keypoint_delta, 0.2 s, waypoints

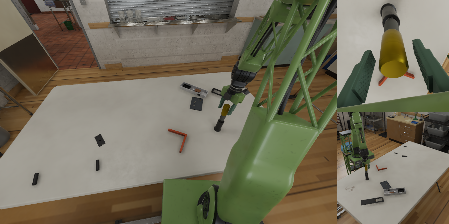R 336 558 515, -8 99 -12, 44 -7 -89, 60. Base. Head 2 48. Camera 747, 0 74 67, 100 0 0

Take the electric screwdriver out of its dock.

R502519498500500500500500500 B500500500
